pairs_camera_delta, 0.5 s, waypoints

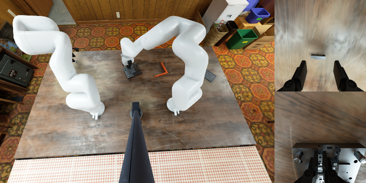R -82 -247 885, -1 35 94, 90 -40 16, 9. L -634 -331 898, 0 36 93, 21 91 -36, 56. Camera 782, 0 -36 -93

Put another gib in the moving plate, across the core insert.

R: position x=+0 y=+1 z=+0 rotation rx=-0.1 ry=-0.2 rz=-0.1 grip=-9 | L: position x=+0 y=+0 z=+0
